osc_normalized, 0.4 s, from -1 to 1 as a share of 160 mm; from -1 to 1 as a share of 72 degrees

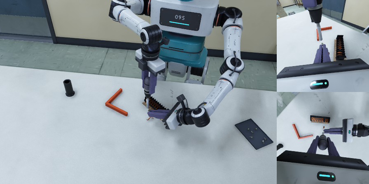R 558 -33 219, 1 -1 -100, 57 82 0, 35. L 564 -13 69, -26 -82 -50, -96 30 1, 3. Base. Camera 1307 172 961, -67 -23 -70, -32 95 0

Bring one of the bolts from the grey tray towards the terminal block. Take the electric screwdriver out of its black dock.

[0.002, -0.002, -0.007, -0.001, 0.001, 0.001, 0.60, -0.006, -0.034, 0.000, -0.006, -0.003, -0.001, 1.00, 0.000, 0.000, 0.000]
